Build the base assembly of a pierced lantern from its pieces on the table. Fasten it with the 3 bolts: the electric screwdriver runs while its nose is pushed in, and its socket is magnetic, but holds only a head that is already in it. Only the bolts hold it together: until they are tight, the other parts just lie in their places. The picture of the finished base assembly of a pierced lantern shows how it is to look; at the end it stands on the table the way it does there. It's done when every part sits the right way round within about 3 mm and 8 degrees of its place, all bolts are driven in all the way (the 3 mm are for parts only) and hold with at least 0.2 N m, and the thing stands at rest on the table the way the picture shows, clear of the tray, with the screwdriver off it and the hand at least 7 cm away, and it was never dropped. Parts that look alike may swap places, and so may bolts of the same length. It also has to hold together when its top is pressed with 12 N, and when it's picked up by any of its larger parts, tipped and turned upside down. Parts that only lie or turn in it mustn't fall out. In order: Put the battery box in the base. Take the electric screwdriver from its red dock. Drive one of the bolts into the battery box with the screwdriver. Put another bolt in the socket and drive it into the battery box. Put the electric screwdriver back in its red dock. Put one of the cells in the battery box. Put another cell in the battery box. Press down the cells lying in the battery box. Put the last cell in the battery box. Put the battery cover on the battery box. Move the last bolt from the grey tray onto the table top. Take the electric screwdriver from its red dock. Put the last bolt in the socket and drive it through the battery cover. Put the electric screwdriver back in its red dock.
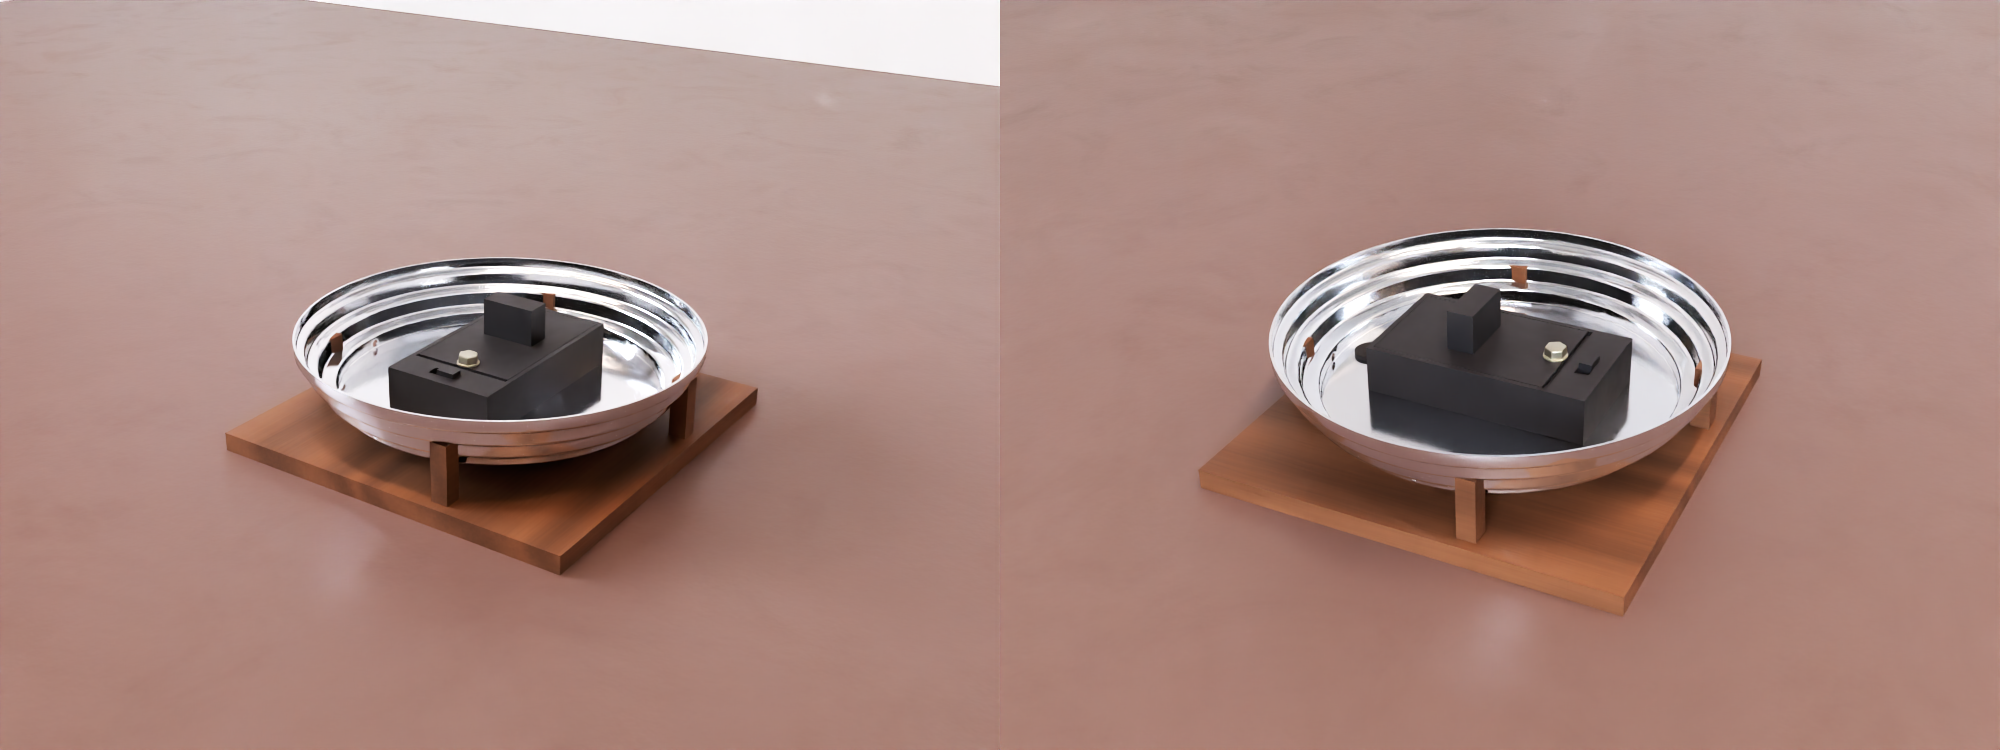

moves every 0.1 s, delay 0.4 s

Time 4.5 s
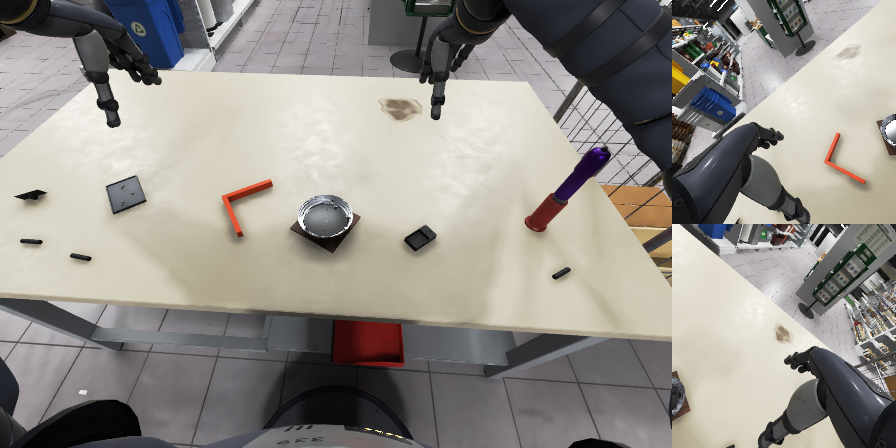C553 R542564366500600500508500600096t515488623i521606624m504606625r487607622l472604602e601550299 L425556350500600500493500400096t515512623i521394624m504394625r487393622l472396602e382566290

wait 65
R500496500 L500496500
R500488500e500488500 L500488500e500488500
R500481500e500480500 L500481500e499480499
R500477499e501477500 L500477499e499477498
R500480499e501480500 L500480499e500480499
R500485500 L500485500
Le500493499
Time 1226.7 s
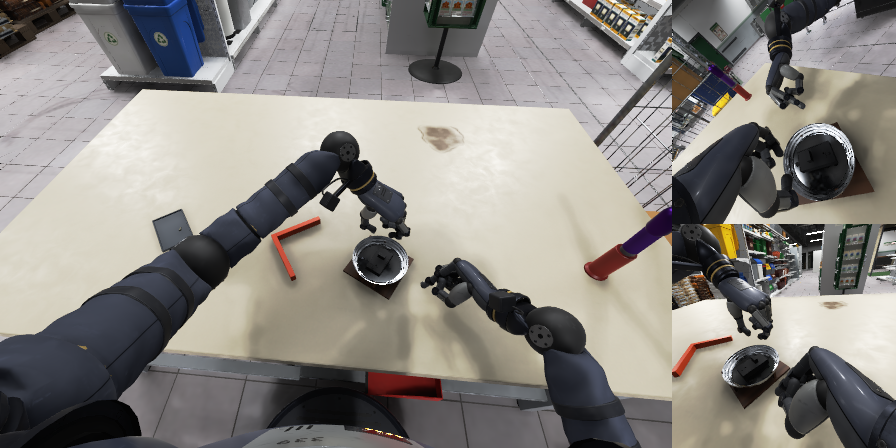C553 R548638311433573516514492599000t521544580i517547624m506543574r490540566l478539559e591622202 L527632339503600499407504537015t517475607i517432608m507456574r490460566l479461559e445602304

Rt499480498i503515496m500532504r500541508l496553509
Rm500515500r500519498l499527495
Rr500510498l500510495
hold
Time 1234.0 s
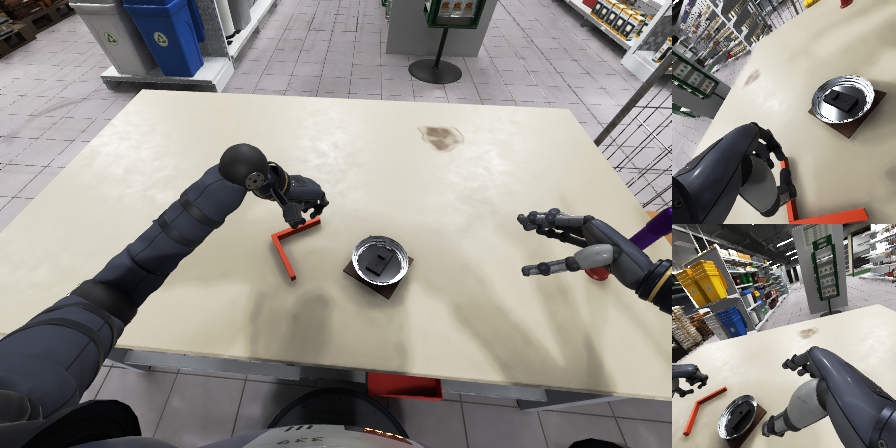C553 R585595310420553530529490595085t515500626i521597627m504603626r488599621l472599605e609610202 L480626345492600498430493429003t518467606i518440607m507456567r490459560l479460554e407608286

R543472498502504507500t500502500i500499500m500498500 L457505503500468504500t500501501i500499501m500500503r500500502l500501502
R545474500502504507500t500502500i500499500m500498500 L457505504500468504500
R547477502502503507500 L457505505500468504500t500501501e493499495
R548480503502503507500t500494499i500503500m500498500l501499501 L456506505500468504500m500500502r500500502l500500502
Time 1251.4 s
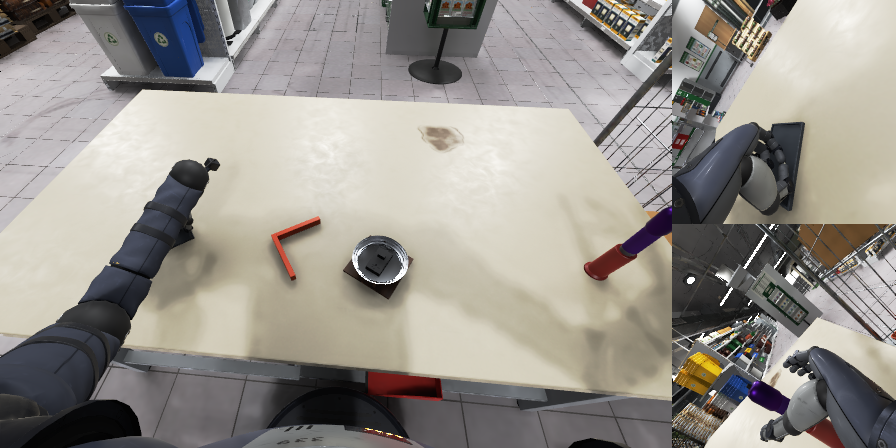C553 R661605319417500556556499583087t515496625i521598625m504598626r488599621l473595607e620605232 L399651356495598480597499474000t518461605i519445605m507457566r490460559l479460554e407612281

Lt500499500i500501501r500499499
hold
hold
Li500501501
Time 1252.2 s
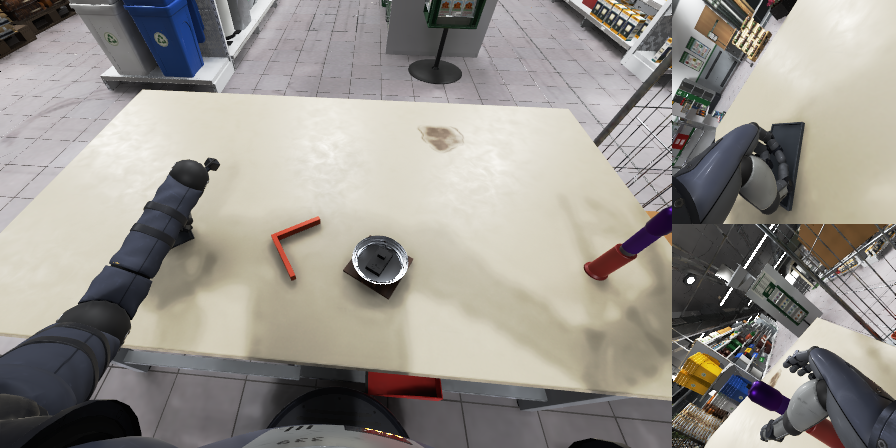C553 R661605319417500556556499583087t515496625i521598625m504598626r488599621l473595607e620605232 L399651356495598480597499474000t518460605i519446605m507456564r490458557l479459552e407612281

hold
L501501500
L501500500
L501498500i500502500
L501495500
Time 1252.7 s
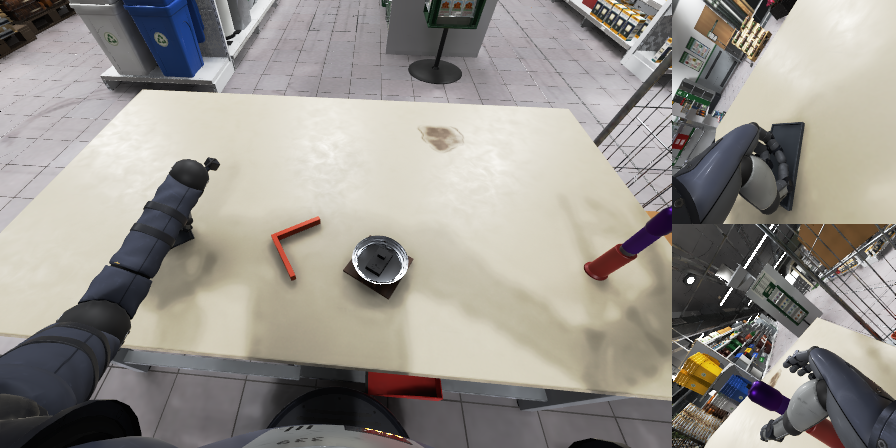C553 R661605319417500556556499583087t515496625i521598625m504598626r488599621l473595607e620605232 L399651356496598480597499474000t518460605i519446606m507456564r490458557l479459552e407612281

L500493500
L499493499t500498500
L500501500
hold
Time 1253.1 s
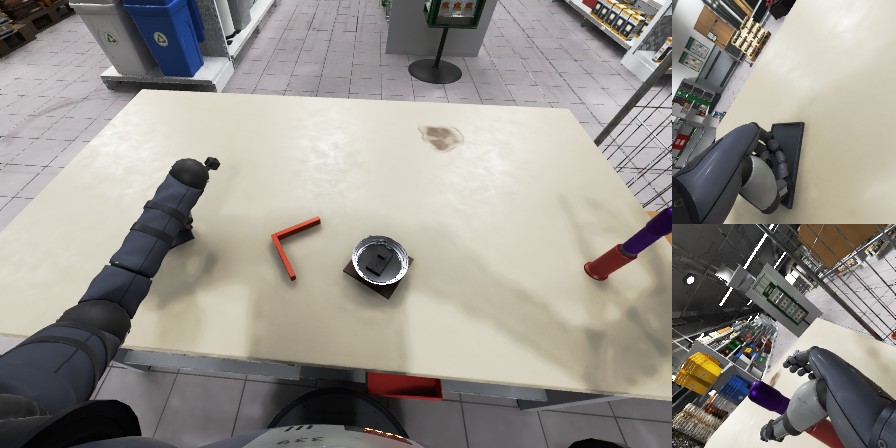C553 R661605319417500556556499583087t515496625i521598625m504598626r488599621l473595607e620605231 L400650356496598480596499474000t518459605i519447606m507456564r490458557l479459552e407612281

Li500502500
Lt500498499
hold
Li500502499
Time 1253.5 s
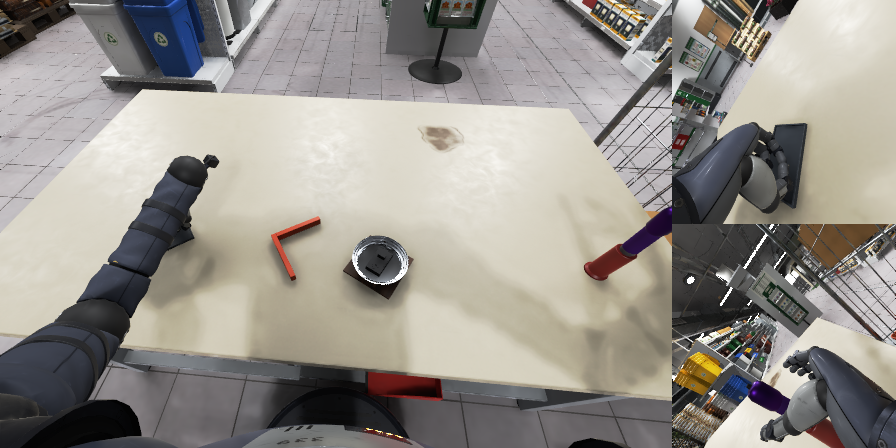C553 R661605319417500556556499583087t515496625i521598625m504598626r488599621l473595607e620605232 L400649356496598480596499474000t518459605i519447606m507456564r490458557l479459552e407612281

Lt500497499
hold
hold
L499499500i501503499
L499497500
L500495500
L500495500i500503499
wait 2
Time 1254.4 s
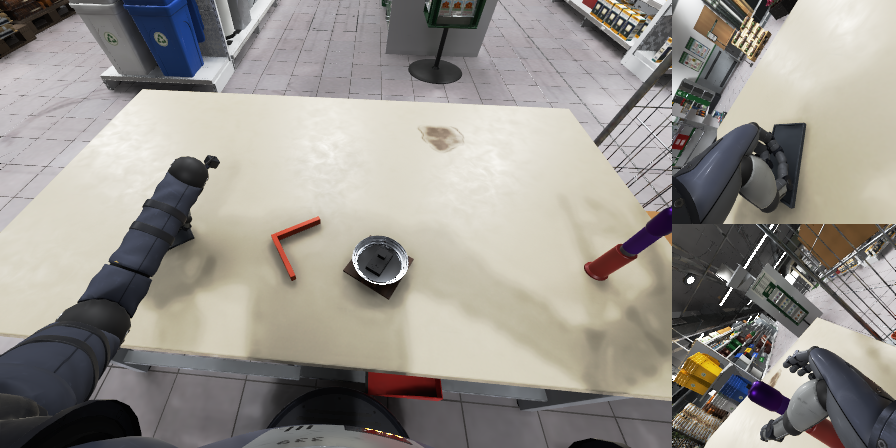C553 R661605319417500556556499583087t515496625i521598625m504598626r488599621l473595607e620605232 L400649356496598480596499474000t517458606i519447607m507456564r490458557l479459552e407612281

hold
hold
hold
hold
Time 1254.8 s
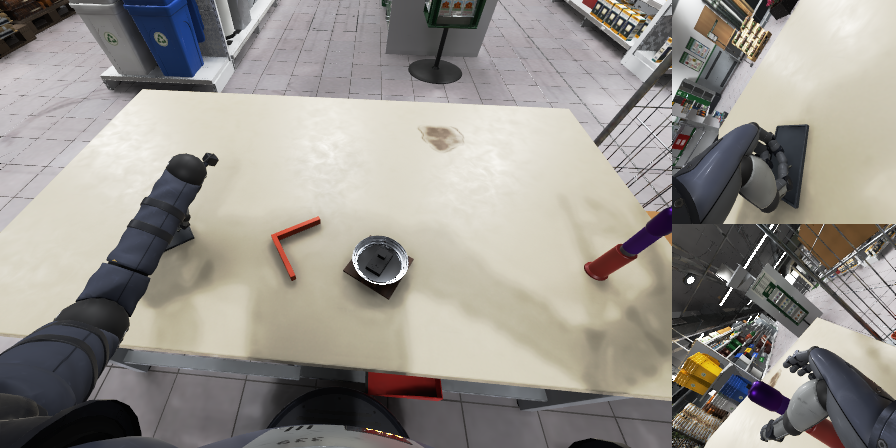C553 R661605319417500556556499583087t515496625i521598625m504598626r488599621l473595607e620605232 L400648356496598480596499474000t517459606i519448607m507456564r490458557l479459552e407611281

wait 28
Lt500500499i500500499m500500502r500501502l500500501
Lt500504500i499496500m500500504r500501506
Lt500507501i499493501m499501509l500501504
Li499494501l500501503
Lr500500502
Lt500501500m500500502r500500502l500500502
hold
L500499499r500500502l500500502
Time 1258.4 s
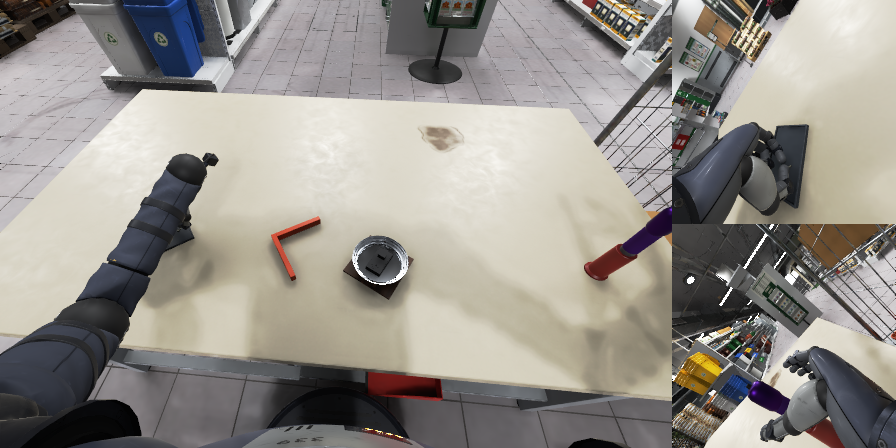C553 R661605319417500556556499583087t515496625i521598625m504598626r488599621l473595607e620605232 L400648356496598480596499474000t517464606i518441608m506457572r490459563l478460556e407611281

L502495497
L504491495l501501502
L504489494
L504490494
hold
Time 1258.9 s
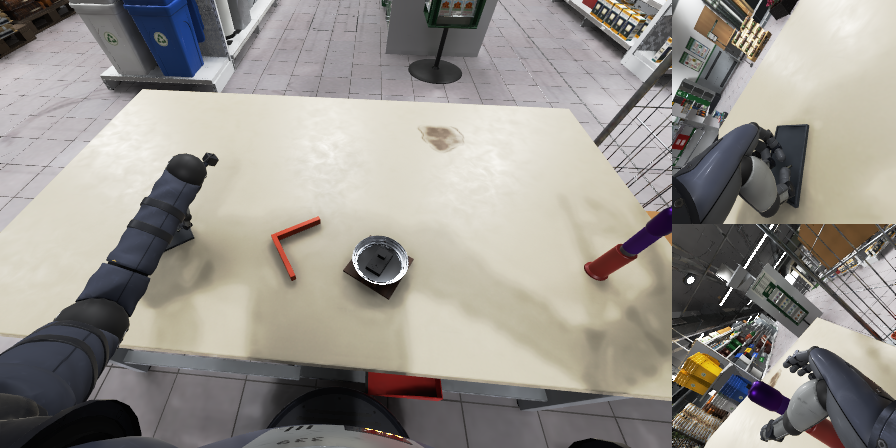C553 R661605319417500556556499583087t515496625i521598625m504598626r488599621l473595607e620605232 L400647356496598480596499474002t517466606i518440608m506457574r490459565l478460558e407611281

hold
L500500500
hold
hold
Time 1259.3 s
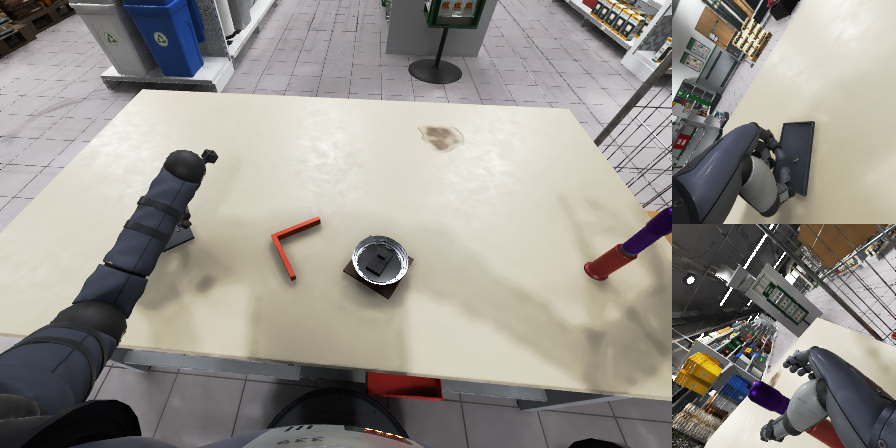C553 R661605319417500556556499583087t515496625i521598625m504598626r488599621l473595607e620605232 L401643353496598480596499474002t517466606i518440608m506457574r490459566l479461560e406612280

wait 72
L498502501
L497505502500501500500
L497508503500502500500
L497510503500503500500
L496511502500503500500
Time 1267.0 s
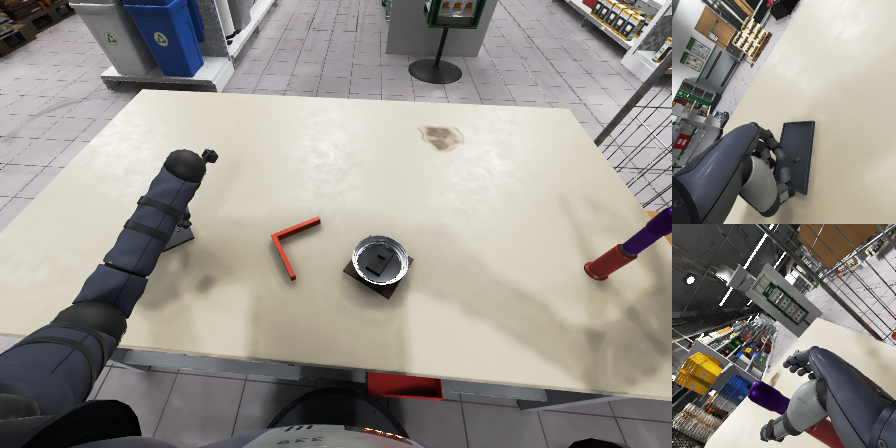C553 R661605319417500556556499583087t515496625i521598625m504598626r488599621l473595607e620605232 L402643353496598480596499474002t517466606i518440608m506457574r490459566l479461560e406612280

L496511502
L498508501500501500500
L500505500
hold
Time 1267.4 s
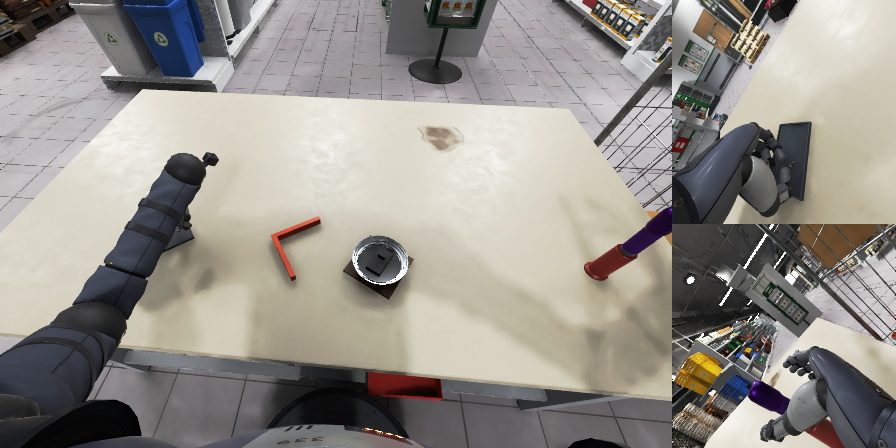C553 R661605319417500556556499583087t515496625i521598625m504598626r488599621l473595607e620605232 L400647355495598480596499471002t517466606i518440608m506457574r490459566l479461560e406612279

hold
hold
hold
hold
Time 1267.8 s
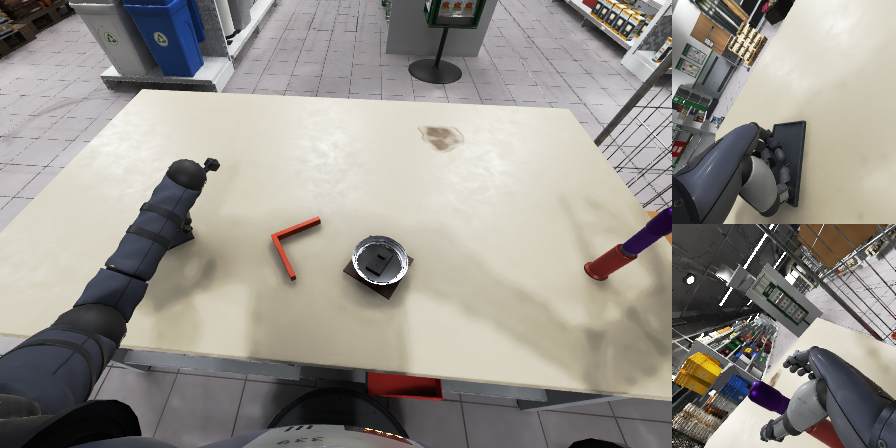C553 R661605319417500556556499583087t515496625i521598625m504598626r488599621l473595607e620605232 L399650355495598480595499469002t517466606i518440608m506457574r490459566l479461560e406612279

L500500500
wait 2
L500502500
L500504500
L500504500
L501504500
hold
L501503500
hold
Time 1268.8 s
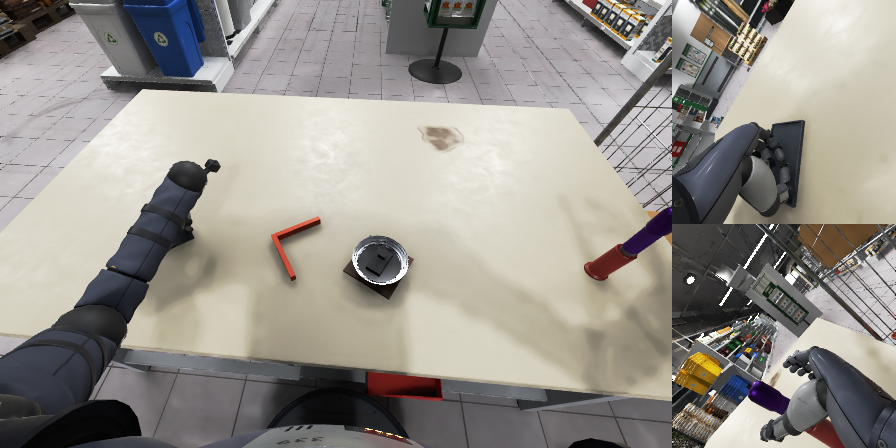C553 R661605319417500556556499583087t515496625i521598625m504598626r488599621l473595607e620605232 L399651355495598480595499469002t517466606i518441608m506457574r490459566l479461560e406613279

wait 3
Li500499501e508506498
hold
hold
Lt500498500i500502501
Lt500498499i500501500
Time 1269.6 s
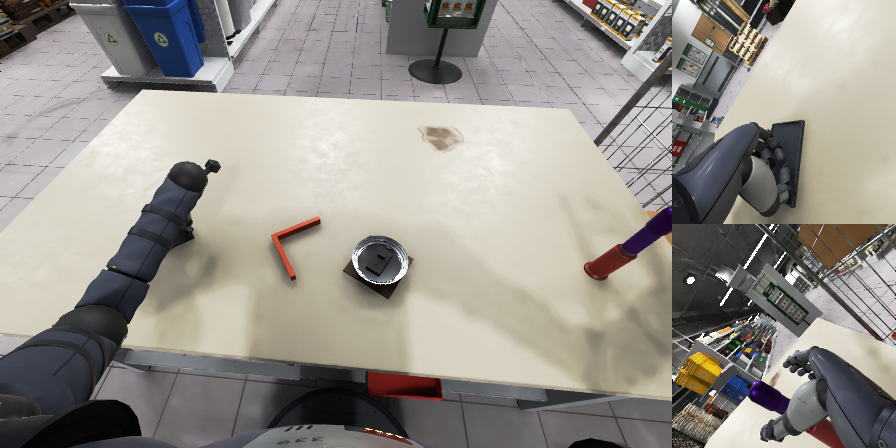C553 R661605319417500556556499583087t515496625i521598625m504598626r488599621l473595607e620605232 L399651355494598480595499470002t517465606i518441607m506457574r490459566l479461560e406613279

L501504500t500497498i500502499m500500497r500500497l500500498
Lt501497498i501503499l500500497
L502504500500501500500m500500497
Lt501500500i500501500m500500497r500500497l501500497
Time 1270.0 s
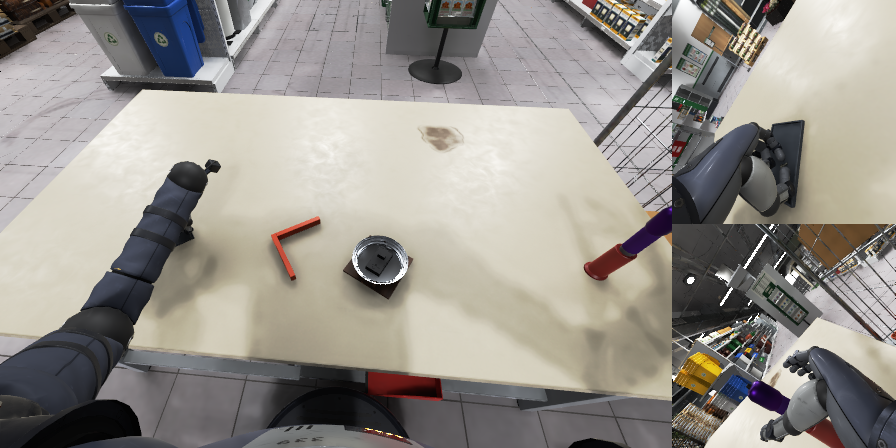C553 R661605319417500556556499583087t515496625i521598625m504598626r488599621l473595607e620605232 L399651355494598480595499469001t517465606i518441607m506457574r490459566l479461560e408614279

Lt500499500i500501500m500500497
Lm500500497r500500497l500499498
Li500501501m500500497r500500497l500499498
Lt500499500i500501501m500500497
